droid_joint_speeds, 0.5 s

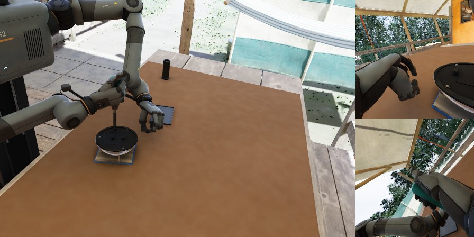R joints 22 34 -52 120 51 7 82, 468 119 1026, -23 93 29, 97 20 13, 0, tips 71 93 78, 24 39 90, 6 28 76, -12 29 73. L joints 79 73 -110 116 141 30 -17, 584 145 816, 32 -56 -76, -90 8 -44, 1, tips 17 -34 107, 25 -59 109, 6 -44 75, -13 -40 67. Torso joints 588. Base. Camera 1050 -610 1478, -36 76 -55, 87 48 10

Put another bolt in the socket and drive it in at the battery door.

[-0.01, -0.01, 0.03, 0.02, 0.00, -0.03, 0.00, 1.00, 0.000, 0.000, 0.000, 0.000, 0.000, 0.000, 0.000, 0.000, 0.000, 0.000, 0.000, 0.000, 0.00, 0.00, 0.00, 0.00, 0.00, 0.00, 0.00, 0.99, 0.000, 0.000, 0.000, 0.000, 0.000, 0.000, 0.000, 0.000, 0.000, 0.000, 0.000, 0.000, 0.000, 0.000, 0.000, 0.000]
